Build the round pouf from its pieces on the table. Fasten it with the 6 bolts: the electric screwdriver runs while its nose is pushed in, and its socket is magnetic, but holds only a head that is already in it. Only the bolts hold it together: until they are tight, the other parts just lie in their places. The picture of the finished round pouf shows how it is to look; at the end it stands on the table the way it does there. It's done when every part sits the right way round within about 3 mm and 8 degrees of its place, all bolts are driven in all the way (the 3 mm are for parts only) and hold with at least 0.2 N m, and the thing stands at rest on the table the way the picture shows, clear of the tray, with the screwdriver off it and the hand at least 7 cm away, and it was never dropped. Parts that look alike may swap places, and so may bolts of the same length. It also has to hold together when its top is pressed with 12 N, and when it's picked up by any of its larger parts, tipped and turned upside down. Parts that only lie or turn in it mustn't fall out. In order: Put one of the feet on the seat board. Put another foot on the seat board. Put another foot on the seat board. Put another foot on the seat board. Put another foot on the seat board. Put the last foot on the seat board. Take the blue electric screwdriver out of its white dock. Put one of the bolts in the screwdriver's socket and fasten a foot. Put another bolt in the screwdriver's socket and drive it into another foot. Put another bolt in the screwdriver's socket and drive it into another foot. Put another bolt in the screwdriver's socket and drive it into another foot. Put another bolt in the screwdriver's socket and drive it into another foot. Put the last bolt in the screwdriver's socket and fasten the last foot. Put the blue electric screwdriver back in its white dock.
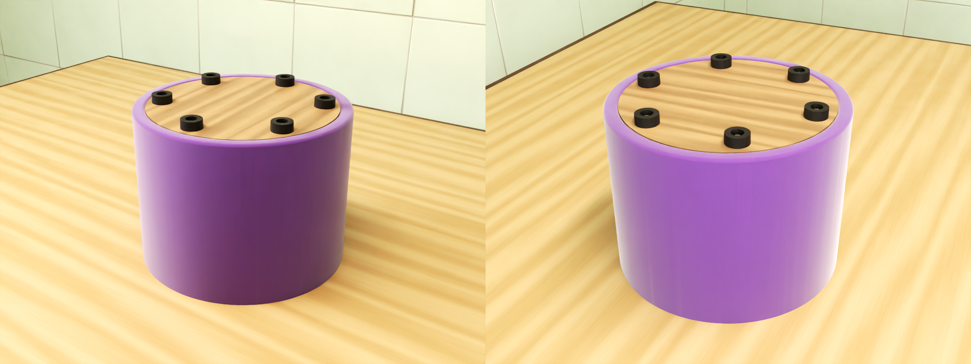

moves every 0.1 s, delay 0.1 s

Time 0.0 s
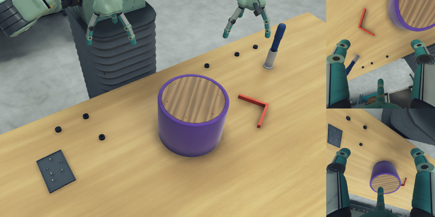C549 R460647458500600501586500551142t500418647i571541647m429541647e400612430 L573651474500600500414500449142t500582647i571459647m429459647e569603544

R499499501 L499499501
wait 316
B503494500
B508482500
B514468500
L493498494 B517461500
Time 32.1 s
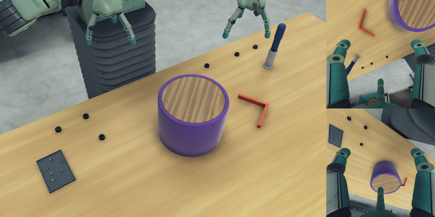C549 R460647458499600500586500551142t500418647i571541647m429541647e398612427 L572651473500600499414499449142t500582647i571459647m429459647e567603541

B516463500
B511474500
hold
hold
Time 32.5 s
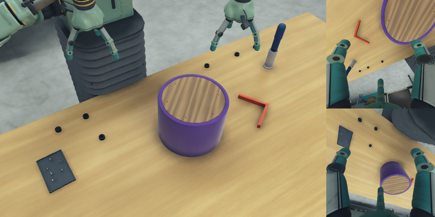C549 R446648439501600502586499551142t500418647i571541647m429541647e389612414 L559651455501600501414501449142t500582647i571459647m429459647e557602528

hold
hold
hold
hold
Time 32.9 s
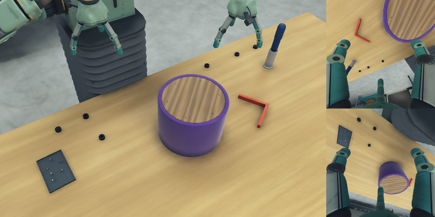C549 R450647444499600500586501551142t500418647i571541647m429541647e390611414 L563651460499600499414499448142t500582647i571459647m429459647e558603529

hold
hold
hold
hold
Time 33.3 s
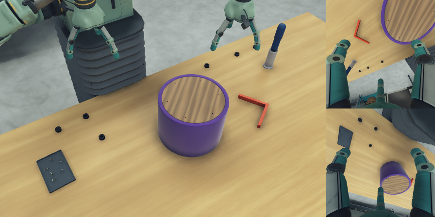C549 R448648441500600501586500551142t500418647i571541647m429541647e389612414 L561651457500600500414500449142t500582647i571459647m429459647e557603528

hold
hold
hold
hold
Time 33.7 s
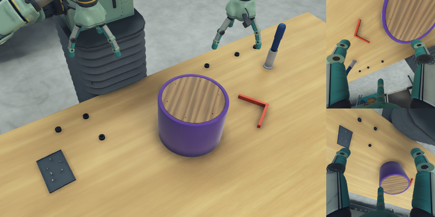C549 R449647442500600500586500551142t500418647i571541647m429541647e389612414 L562651458500600500414500449142t500582647i571459647m429459647e557603528

hold
hold
hold
hold
